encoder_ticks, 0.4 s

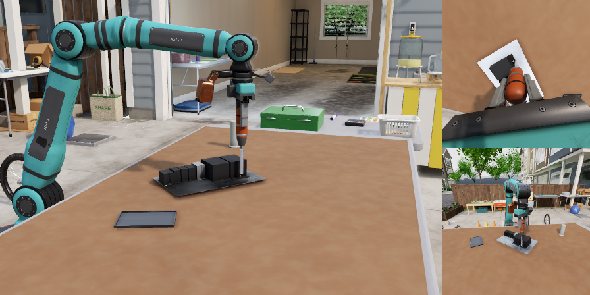R joints -2 15 82 0 83 152, 808 20 195, 0 0 -100, 49 -87 0, 35. Camera 1116 -1372 475, -25 94 -25, 97 26 0
2030,2216,2983,2046,2993,3781,35

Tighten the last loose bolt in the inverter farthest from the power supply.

2020,2209,3000,2045,2981,3790,25
